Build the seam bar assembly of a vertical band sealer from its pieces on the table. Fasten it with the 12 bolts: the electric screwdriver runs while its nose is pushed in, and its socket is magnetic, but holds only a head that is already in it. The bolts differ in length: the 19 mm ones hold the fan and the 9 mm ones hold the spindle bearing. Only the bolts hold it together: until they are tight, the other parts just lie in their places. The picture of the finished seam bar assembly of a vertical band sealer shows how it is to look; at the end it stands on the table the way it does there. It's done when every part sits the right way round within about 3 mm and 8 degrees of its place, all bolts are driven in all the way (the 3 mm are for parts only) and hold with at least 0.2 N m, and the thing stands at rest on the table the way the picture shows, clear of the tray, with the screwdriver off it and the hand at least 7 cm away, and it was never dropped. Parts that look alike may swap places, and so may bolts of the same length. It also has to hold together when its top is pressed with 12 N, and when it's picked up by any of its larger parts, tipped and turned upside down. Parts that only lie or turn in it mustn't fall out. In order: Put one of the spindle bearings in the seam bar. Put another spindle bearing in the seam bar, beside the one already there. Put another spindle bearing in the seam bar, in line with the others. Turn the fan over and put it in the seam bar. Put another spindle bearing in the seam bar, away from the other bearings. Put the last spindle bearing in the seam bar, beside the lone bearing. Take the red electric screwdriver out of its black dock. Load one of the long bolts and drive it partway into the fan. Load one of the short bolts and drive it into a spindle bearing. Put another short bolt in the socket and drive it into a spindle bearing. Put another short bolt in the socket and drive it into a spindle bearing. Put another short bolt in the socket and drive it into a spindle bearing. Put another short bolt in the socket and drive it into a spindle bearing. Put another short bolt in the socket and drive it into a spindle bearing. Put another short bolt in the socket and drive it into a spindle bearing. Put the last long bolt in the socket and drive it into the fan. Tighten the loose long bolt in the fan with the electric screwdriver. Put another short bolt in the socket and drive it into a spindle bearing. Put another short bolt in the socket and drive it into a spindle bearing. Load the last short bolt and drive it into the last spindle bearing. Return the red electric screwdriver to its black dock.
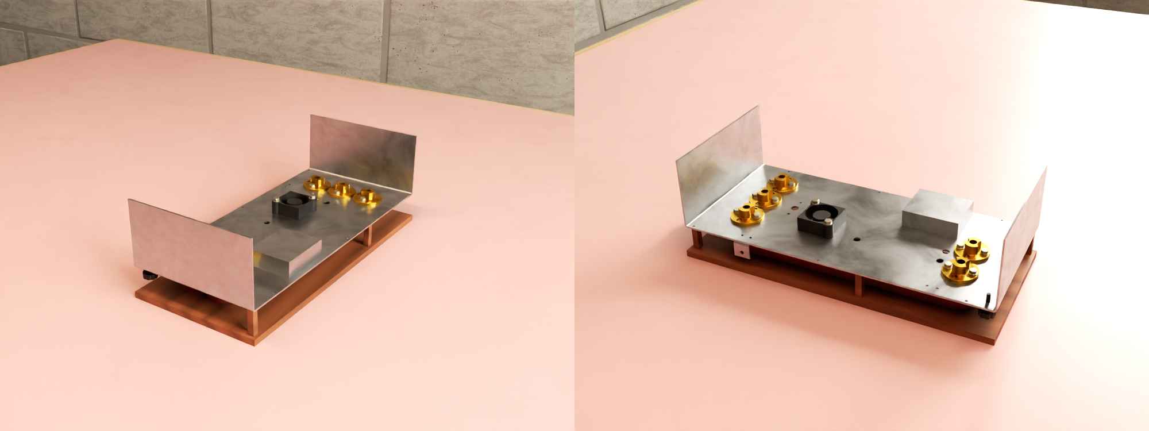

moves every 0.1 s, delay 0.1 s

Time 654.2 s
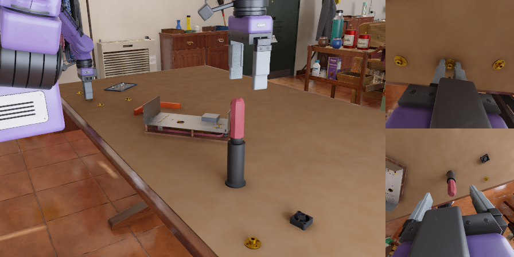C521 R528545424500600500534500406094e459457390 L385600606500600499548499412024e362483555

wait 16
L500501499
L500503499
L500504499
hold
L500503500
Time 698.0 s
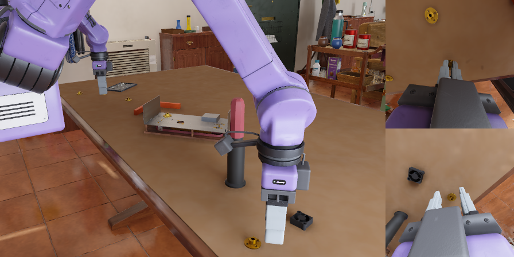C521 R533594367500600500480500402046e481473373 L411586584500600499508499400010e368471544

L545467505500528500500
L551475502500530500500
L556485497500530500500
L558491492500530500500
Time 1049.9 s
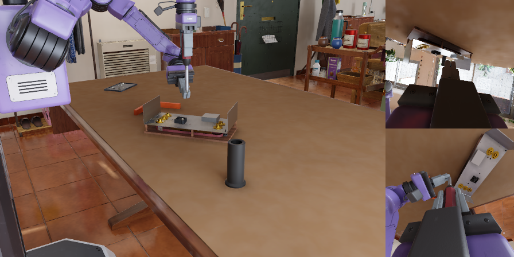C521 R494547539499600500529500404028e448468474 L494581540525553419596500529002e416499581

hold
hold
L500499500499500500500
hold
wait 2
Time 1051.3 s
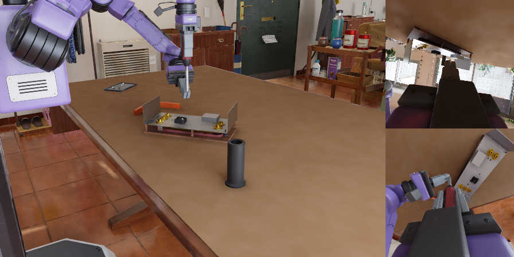C521 R494547539499600500534500406028e448468474 L494581541524552418596500529002e416499581

R500500499500479500500
R500500499500477500500
R500500499500476500500
R500500499500476500500
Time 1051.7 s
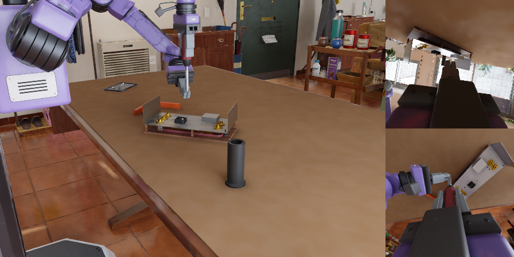C521 R495548539499600500556500417028e450469472 L494581541524552418596500529002e416499581

R500500499500476500500
R500499500500476500500
R500499499500476500500
R500499499500476500500
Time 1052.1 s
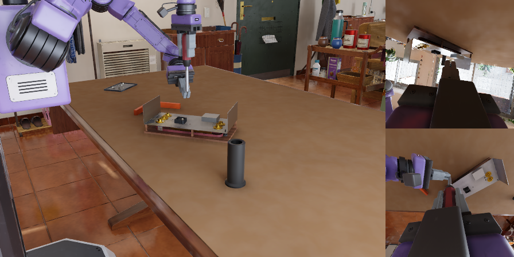C521 R495548539499600500576501435028e453469470 L494581541525552418596500529001e416499581

R500499499499476500500
R500499500499476500500
R499500500499476499500
R500499500500476500500
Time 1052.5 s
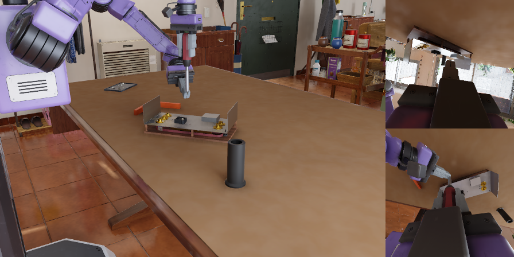C521 R495548539499600500591501458028e456470469 L494581541525552418596500529001e416499581

R500499500500476500500
R500499499500476500500
R500499499500476500500
R499499500500476499500
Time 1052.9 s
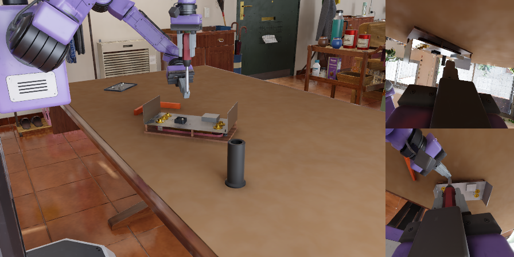C521 R495548539499600500599501485028e458471467 L494581541524552418596500529000e416499581

R499499500500476499500
R500499500500476500500
R500499500500477500500
R500499500500478500500
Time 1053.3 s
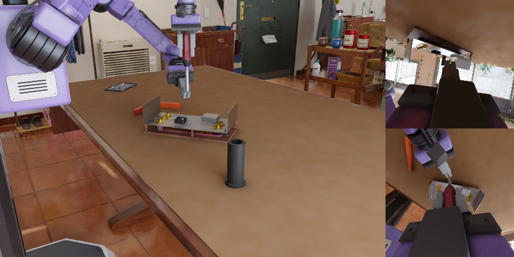C521 R495548540499600499599501512028e461472466 L494581541524552418596500529000e416499581

R500499500500482499500
R500500500500488500500
hold
hold
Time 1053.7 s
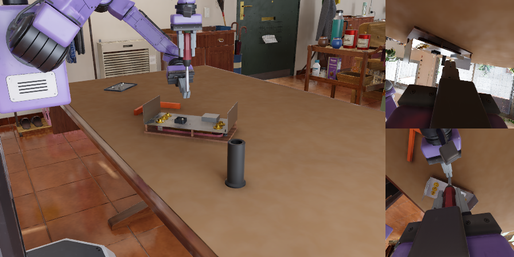C521 R495548540499600499596501528028e462473465 L494581541524552418596500529002e416499581

hold
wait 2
R499500499500500499500
hold
hold
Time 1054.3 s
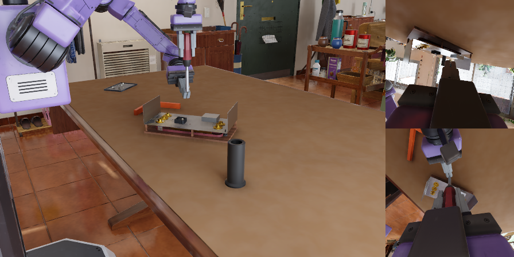C521 R495548540500600499596500528028e462473465 L494581541524552418596500529002e416499581

R500500500
R500500500
hold
hold
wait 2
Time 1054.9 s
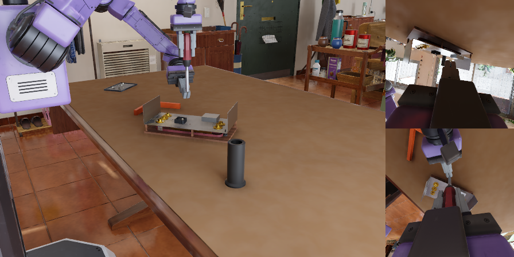C521 R495548540500600499596500528028e462473465 L494581541524552418596500529002e416499581

R500499500
R500498500
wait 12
R500498500
hold
hold
hold
hold
hold
R500498499
hold
hold
hold
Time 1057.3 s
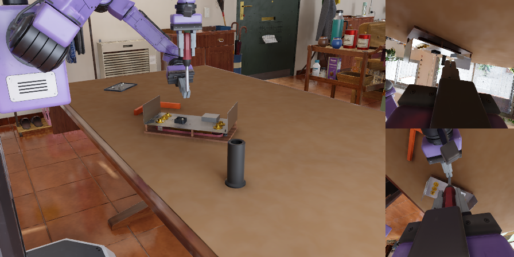C521 R495547540500600499596500528028e462473465 L494581541525552418596500529002e416499581

R500498500
hold
L499501500500500500514
L499501499500500500508
L500500499
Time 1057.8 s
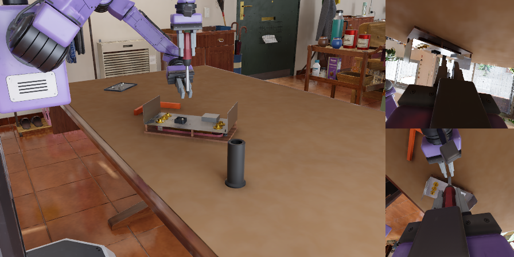C521 R495547540500600499596500528028e462473465 L493582541525552418596500529009e416499582

hold
hold
hold
hold
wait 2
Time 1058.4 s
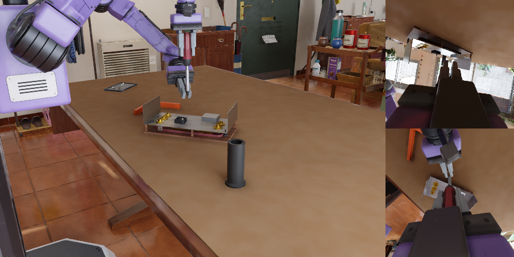C521 R495547540500600499596500528028e462473465 L494581540525552418596500529009e416499581

hold
hold
hold
hold
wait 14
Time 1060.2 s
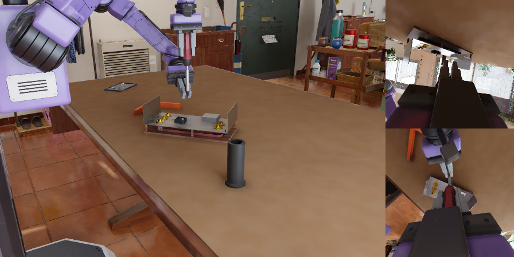C521 R495547540500600499596500528028e462473465 L494581540525552418596500529009e416499581

hold
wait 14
L499500501
L499500503
L498499506
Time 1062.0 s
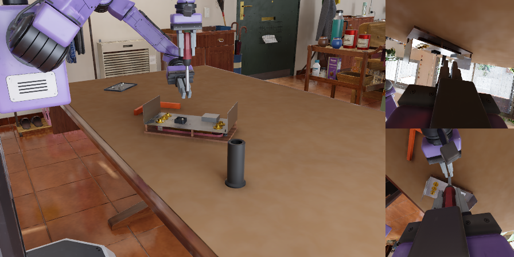C521 R495547540500600499596500528028e462473465 L494581541525552418596500529009e416499582

R499497500 L497499510e499497501
R499495499 L495500515501501500500
R498493498500502500500 L492501522503503500500
R497494495500506500500e498498495 L487503530506506501500
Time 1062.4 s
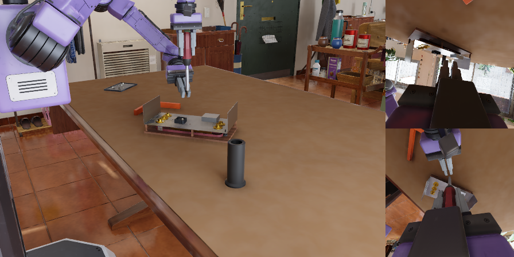C521 R495546540500600499596500528028e462472465 L493581544524552418596500528009e415499582

R495495492500513500500 L483504539509511502500
R492499487500520500500 L478505548513516502500
R488502483500528500500 L473505556516521502500
R485506479500534500500 L470506562519524502500
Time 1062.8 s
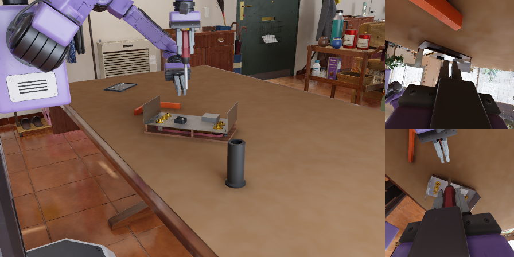C521 R493546537500600499599500513028e459469462 L487583557513561422599499516009e414499584

R483508477500538500500 L468507565521526501500
R482510475500539501500 L466507565522526499500
R482511475500540501500 L463507564522526498500
R483512474500540500500 L461507563521526496503
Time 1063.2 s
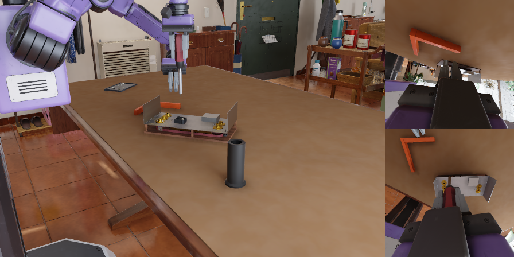C521 R488549529499600500596500472028e452463458 L477585578493577437599498488009e414499584

R483511474500540500500 L459507563521527495503e493482498
R483511475499540500500 L458506563520527493496
R484511476499538500500 L457504562520527492500
R485513478500534500500 L456504559519527490500
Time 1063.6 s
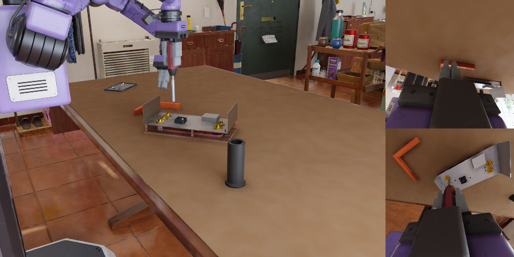C521 R482553521499600500573501432028e443458457 L463588598484590460591498459007e410492585

R488513481500529500500 L455505557518527489500
R491513486500521500500 L454506555518527488500
R494512491500514500500 L453506552517526486500
R497510495 L453506550516526485500
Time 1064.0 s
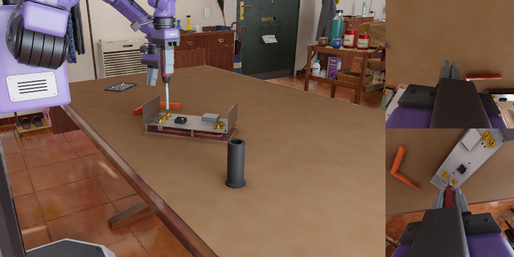C521 R478557515499600500549500413028e438457457 L449590616487598483575498434007e402483586

R498508497 L451505547514526484500
L450503545513527483500
L449503541512527483500
R499500500 L448502537510526482500
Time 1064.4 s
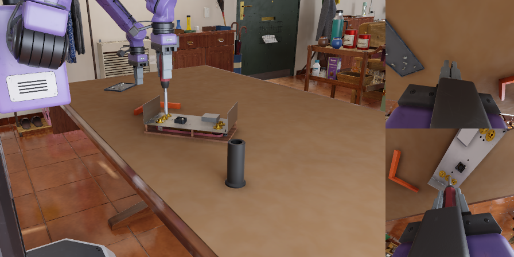C521 R478560514499600500545500411028e438457458 L433591632504600500553498415007e385476593

L448503533509526481500
L450504528507524482500
R500499500 L455506523505522483500
L464508517503517487500
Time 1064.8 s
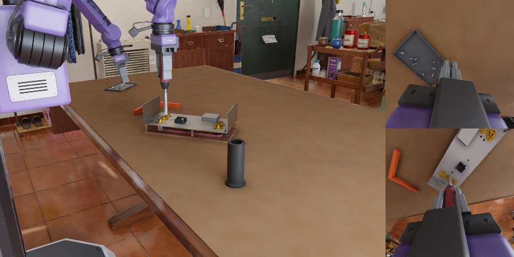C521 R477560514499600500545500411028e438457458 L416592644526597506526499403007e356479602

L475510511502513491500
L485511507501508495500e475516507
L493509504501504497500
L497506502
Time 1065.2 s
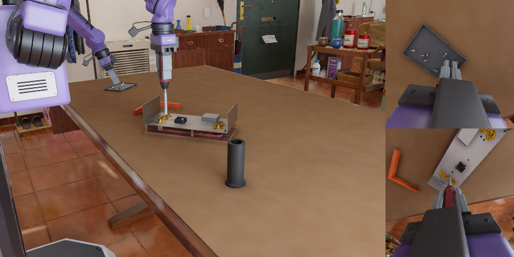C521 R478560514499600500545500411028e438457458 L408595648536593503512499401007e344485605

hold
hold
hold
hold
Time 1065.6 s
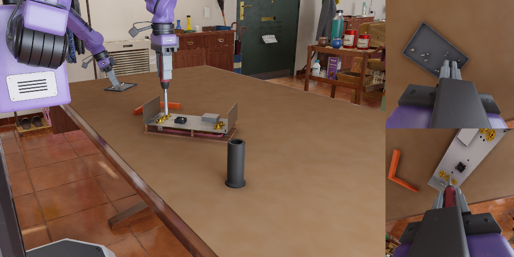C521 R478560514499600500545500411028e438457458 L407596648537593503511499401007e343486606

hold
hold
hold
hold
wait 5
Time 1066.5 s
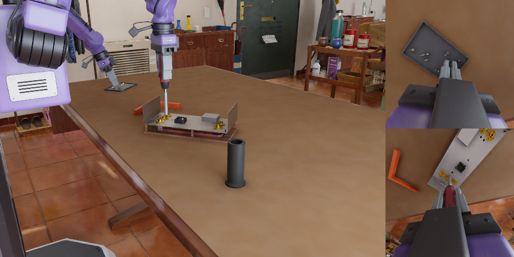C521 R478560514499600500545500411028e438457458 L407596648537593503511499401007e343486606

hold
hold
hold
hold
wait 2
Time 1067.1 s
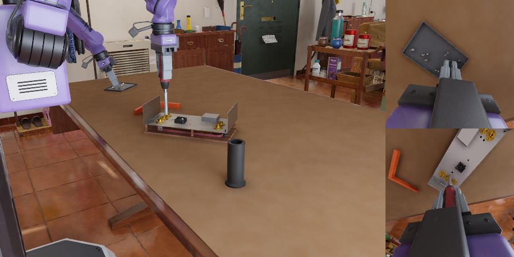C521 R478560514499600500545500411028e438457458 L407596648537593503511499401007e343486606

hold
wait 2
R500501499
R500502499
R500503499
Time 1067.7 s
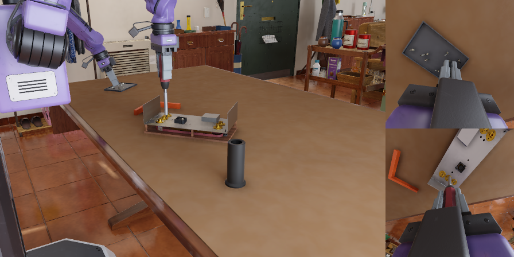C521 R478561514499600500545500411028e438457458 L407596648537593503511499401007e343486606

R500502500
R500502500
R500502500
R500501499
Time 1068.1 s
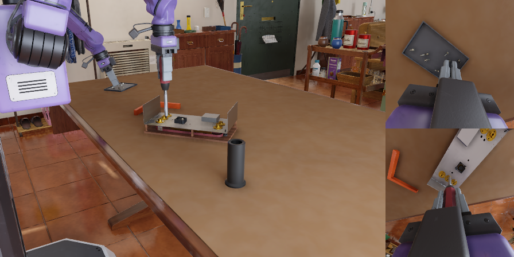C521 R478562514499600500545500411028e438457459 L407596648537593503511499401007e343486606

R501501499
hold
R500500501
hold
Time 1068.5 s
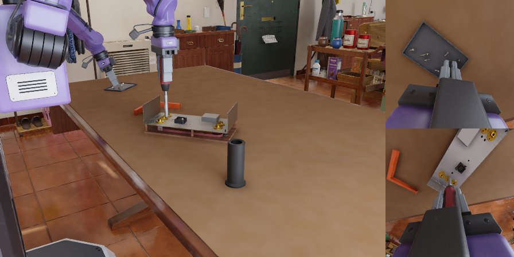C521 R478562514499600500545501411028e439457459 L407596648537593503511499401007e343486606

R499500501
R498500500
R498500499
R498500498
